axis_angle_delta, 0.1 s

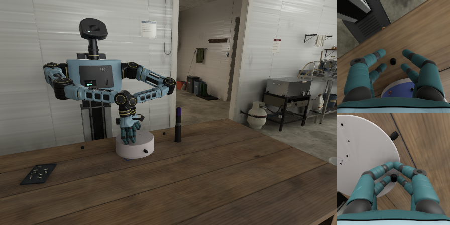R 528 88 875, 6 11 -99, 87 -49 0, 0, tips 19 -7 131, 19 6 130, -19 14 131, -19 -14 131. L 273 169 804, -11 5 -99, 50 87 -1, 34, tips 19 25 131, 19 -25 131, -19 -25 131, -19 25 131. Base. Camera 1442 -149 1320, -85 42 -30, 44 90 2

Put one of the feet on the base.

right position: -0.1 -0.2 -0.3; thumb: 0.0 0.3 -0.1; index: 0.0 -0.6 -0.3; middle: 0.0 -0.9 -0.3; ring: 0.0 0.9 -0.3
left rotation: 0.98 -0.21 -0.04 0.1; gripper: 3.4; thumb: 0.0 0.0 0.1; index: 0.0 0.0 0.0; middle: 0.0 0.0 0.0; ring: 0.0 0.0 0.0
